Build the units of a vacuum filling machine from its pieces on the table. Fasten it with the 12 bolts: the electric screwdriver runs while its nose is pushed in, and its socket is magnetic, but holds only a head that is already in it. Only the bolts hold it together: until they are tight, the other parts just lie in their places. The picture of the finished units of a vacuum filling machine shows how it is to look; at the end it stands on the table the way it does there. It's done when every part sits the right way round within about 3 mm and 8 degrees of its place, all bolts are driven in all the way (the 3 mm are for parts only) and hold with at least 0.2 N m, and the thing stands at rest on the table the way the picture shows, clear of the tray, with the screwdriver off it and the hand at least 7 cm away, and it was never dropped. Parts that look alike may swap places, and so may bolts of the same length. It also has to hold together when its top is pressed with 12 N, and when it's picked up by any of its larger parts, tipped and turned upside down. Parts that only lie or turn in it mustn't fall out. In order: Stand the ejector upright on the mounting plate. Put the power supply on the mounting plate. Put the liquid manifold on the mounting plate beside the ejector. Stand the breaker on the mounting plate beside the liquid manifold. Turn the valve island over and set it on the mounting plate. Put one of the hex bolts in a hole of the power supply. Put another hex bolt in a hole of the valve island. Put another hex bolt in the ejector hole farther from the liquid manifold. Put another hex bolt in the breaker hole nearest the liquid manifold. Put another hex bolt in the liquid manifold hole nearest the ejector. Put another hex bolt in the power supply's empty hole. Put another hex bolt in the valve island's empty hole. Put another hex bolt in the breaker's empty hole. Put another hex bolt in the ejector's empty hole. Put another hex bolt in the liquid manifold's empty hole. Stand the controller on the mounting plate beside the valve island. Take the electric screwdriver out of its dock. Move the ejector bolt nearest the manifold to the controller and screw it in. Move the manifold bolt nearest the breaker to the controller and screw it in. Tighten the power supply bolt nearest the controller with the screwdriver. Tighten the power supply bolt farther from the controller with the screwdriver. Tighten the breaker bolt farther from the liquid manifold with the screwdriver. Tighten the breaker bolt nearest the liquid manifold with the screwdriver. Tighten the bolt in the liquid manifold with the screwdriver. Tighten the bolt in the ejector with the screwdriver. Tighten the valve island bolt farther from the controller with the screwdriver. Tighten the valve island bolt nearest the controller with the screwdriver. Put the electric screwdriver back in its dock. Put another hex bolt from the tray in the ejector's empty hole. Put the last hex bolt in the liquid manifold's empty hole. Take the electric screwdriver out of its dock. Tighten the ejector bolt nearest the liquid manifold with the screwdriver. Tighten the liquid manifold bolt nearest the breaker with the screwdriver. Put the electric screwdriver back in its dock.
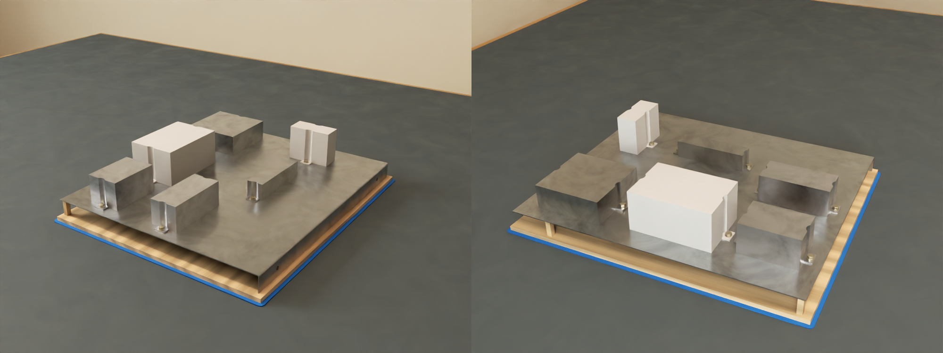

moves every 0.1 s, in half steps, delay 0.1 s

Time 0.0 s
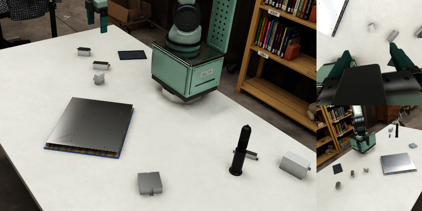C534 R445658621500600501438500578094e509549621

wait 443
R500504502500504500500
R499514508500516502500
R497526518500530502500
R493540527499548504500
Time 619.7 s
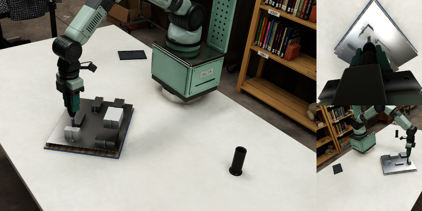C534 R435692520500600500427500569033e481587568

hold
hold
R500506498
R500508498
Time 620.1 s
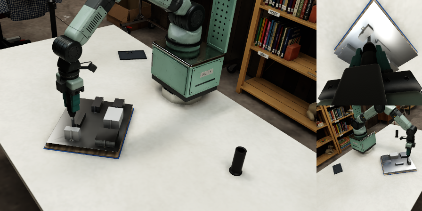C534 R435692520500600500427500569033e481587568

hold
R500508500
hold
hold
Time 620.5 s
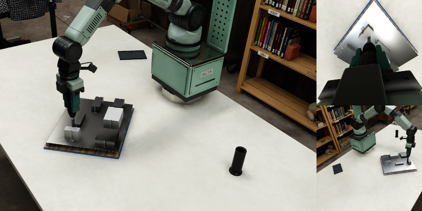C534 R435693520500600500427500569033e481587568

R500508498
hold
R500508500
R500508500
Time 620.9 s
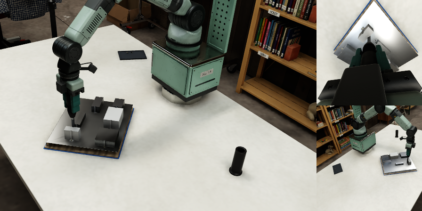C534 R435693520500600501427500569033e481587568

hold
R500510498
hold
hold
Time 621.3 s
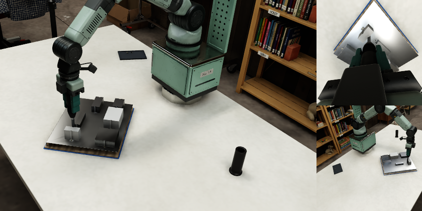C534 R435693520500600501427500569033e481588568

hold
hold
hold
R500510500
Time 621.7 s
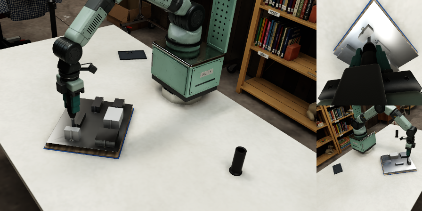C534 R435693520500600501427500569033e481588568

hold
hold
hold
hold
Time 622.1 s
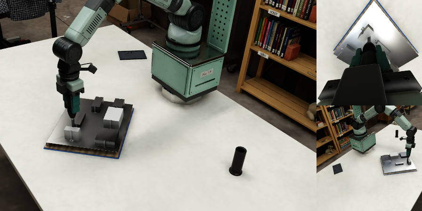C534 R435694520500600500427500569033e481588568

hold
hold
R500510498
hold
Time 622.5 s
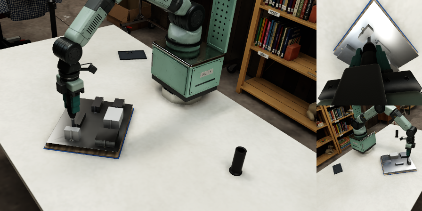C534 R435694520500600500427500569033e481588568

hold
hold
hold
hold
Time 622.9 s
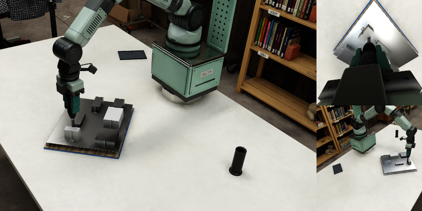C534 R435694520500600500427500569033e481588568

R500510500
hold
hold
hold
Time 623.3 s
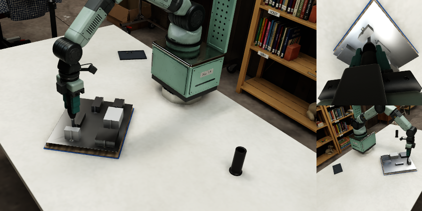C534 R435694520500600500427500569033e481588568

hold
hold
hold
R500510498498502500500
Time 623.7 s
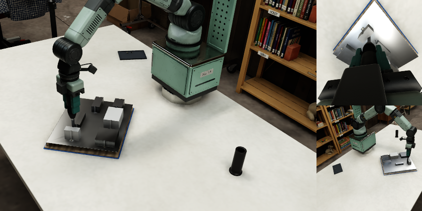C534 R435694520500600500427500568033e481588568

hold
hold
hold
hold
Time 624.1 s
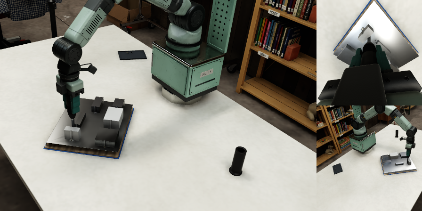C534 R435694520500600500427500569033e481588568

hold
hold
hold
hold
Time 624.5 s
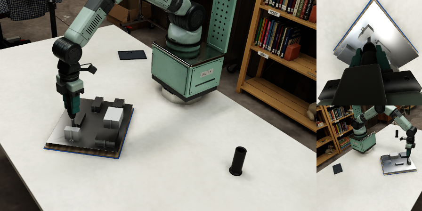C534 R435694520500600500427500569033e481588568

R500502498
R502490498
R502476500
R502458502
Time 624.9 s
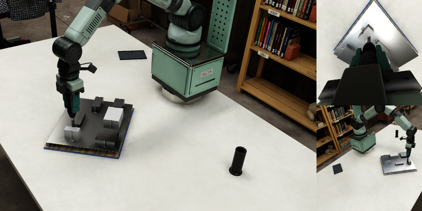C534 R435693520500600500427500569033e482586568

R501440508498504498500
R502432514498512500500
R503446527500526500500
R504474545502544500500
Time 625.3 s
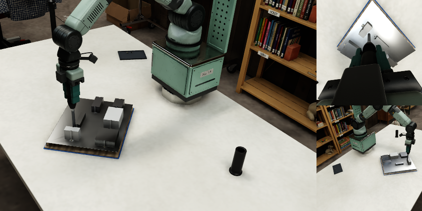C534 R436680522500600499432501573033e485578573

R504500558500558498500
R506508562500562500500
R506508562502562500500
R507508562502562498500
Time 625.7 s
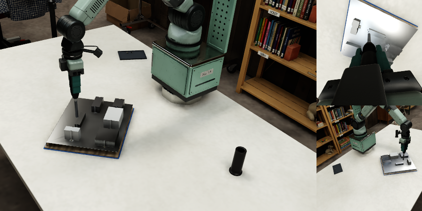C534 R437680535500600499468501595033e489572576

R507508564500562498500
R507508564500564500500
R505514554502554500500
R505526543502542500500
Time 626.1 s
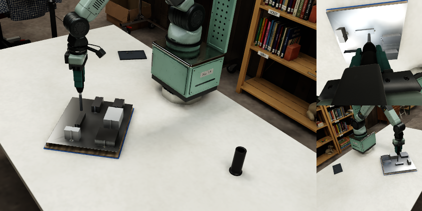C534 R439682548500600499515501599033e491569579

R503532527500526500500
R502530511500510500500
R500522502
R500510500500500500500
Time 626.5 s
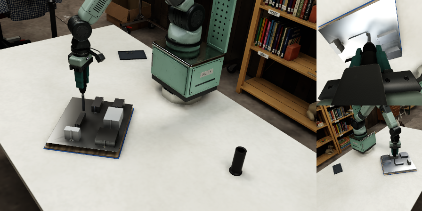C534 R439689553500600500531500595033e489571578

hold
hold
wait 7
R500500498
R499500492
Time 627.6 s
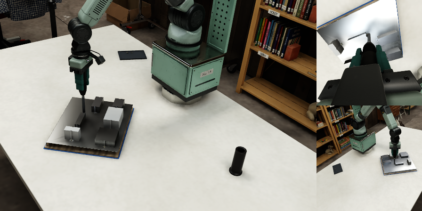C534 R439690553500600499531501595033e489571578

R500502490
R499504492
R499504496
hold
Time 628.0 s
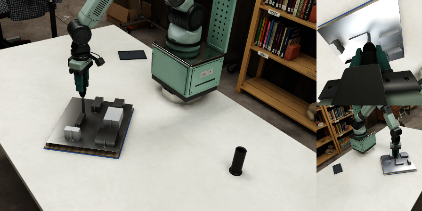C534 R439691551500600500531500595033e489573576

R500500500
hold
hold
hold
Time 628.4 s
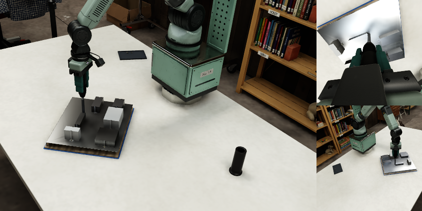C534 R439691551500600500531500595033e489573576

hold
R500500500500498498500
R502502498500486498500
R502502498498470500500
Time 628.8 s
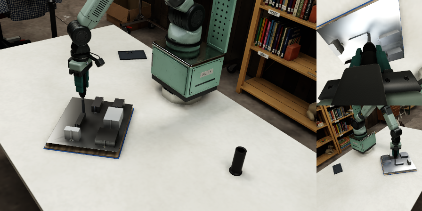C534 R439692551500600500526500596033e488573577

R504504501498464500500
R502502502498464500500
R500500502500464498500
R498502502500464498500
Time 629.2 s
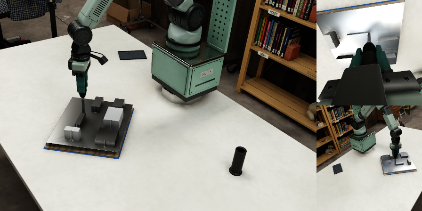C534 R439692551500600499499501600033e487572579

R498502502500462500500
R498502500500462500500
R498502498500464500500
R499498496500464500500
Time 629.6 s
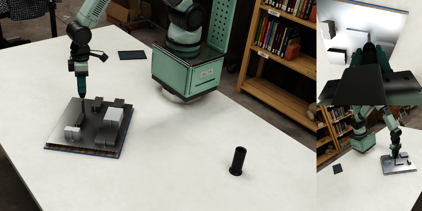C534 R439692551501600500471501596033e484573581

R501498496500464500500
R501500496498464500500
R503502496498464502500
R505502497498462502500
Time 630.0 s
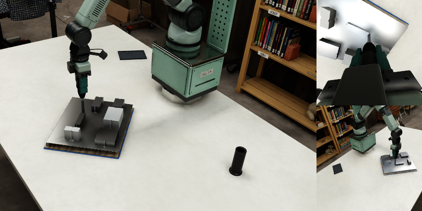C534 R439692551500600501447499585033e483573583

R504502499498462500500
R502502500496464497500
R502502500496478497500
R500502500
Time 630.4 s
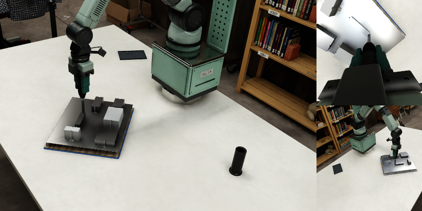C534 R439692551500600500428500569033e482573585

hold
hold
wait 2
R500500500
hold
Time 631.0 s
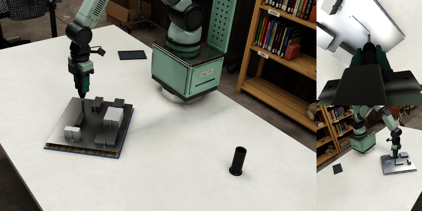C534 R439692551500600500428500569033e482573585

hold
hold
Re505500493
hold
hold
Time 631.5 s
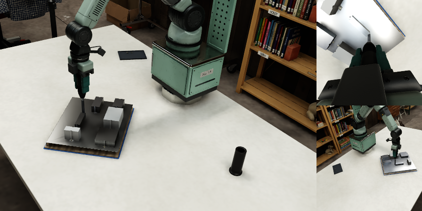C534 R439692551500600500428500569033e482573584

hold
hold
hold
R502504498
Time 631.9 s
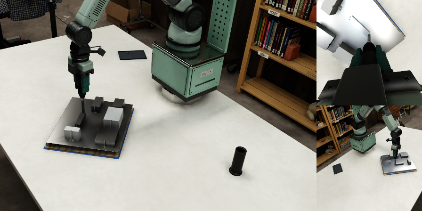C534 R439692551500600500428500569033e482573584

R502506498
hold
R500506500
R500508500
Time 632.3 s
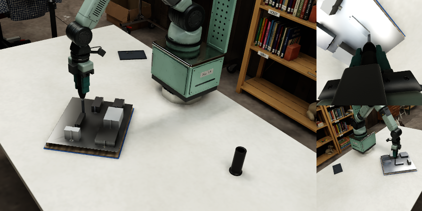C534 R439693551500600500428500569033e482573584

hold
hold
R502508498
hold
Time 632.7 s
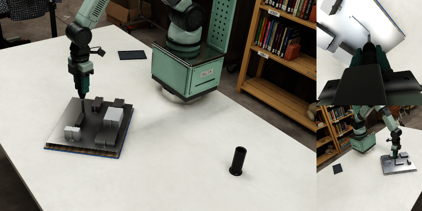C534 R439693551500600500428500569033e482573584

hold
hold
R502508500
hold
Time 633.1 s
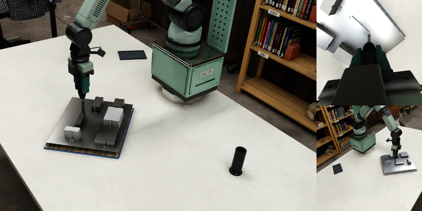C534 R439693551500600500428500569033e482573584

R500508498
R500508498
hold
hold
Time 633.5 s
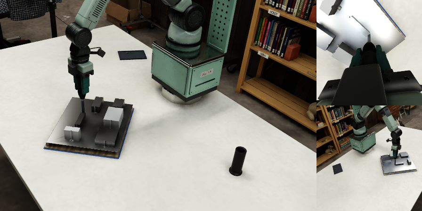C534 R439693551501600500428500569033e482574584

R502510500
hold
R502508498
hold
